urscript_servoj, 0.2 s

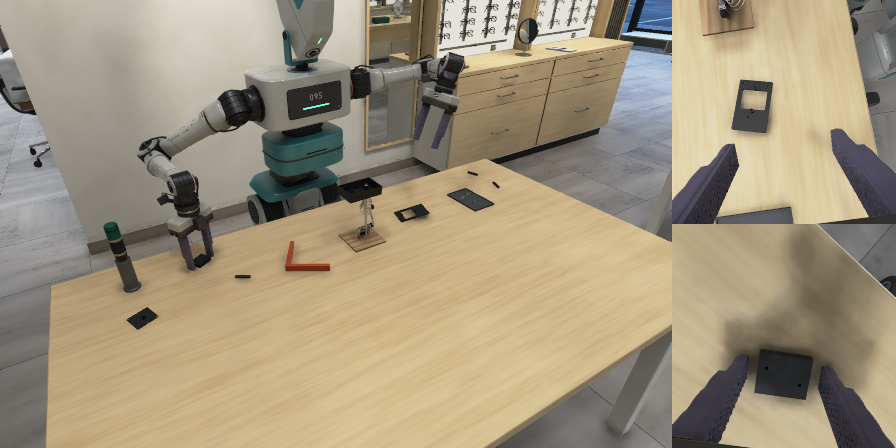R joints -48 50 43 124 -118 95 157, 218 -483 12, 0 0 -100, -45 89 0, 68. L joints 101 86 -83 118 -64 95 -59, 336 320 240, -2 -34 -94, -100 9 0, 90. Torso joints 329. Base. Camera 1342 -708 784, -71 46 -53, 56 83 -3
servoj([-0.8458, 0.8676, 0.7562, 2.1703, -2.0512, 1.6495, 2.7405]) # right
rq_move(119) # right
servoj([1.7575, 1.5035, -1.4551, 2.0598, -1.1084, 1.6532, -1.0262]) # left
rq_move(76) # left
set_torso([0.329])
set_base([0.000, 0.000, 0.0000])

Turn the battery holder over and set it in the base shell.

servoj([-0.8457, 0.8673, 0.7557, 2.1707, -2.0521, 1.6487, 2.7409]) # right
rq_move(199) # right
set_base([0.000, 0.000, 0.0002])
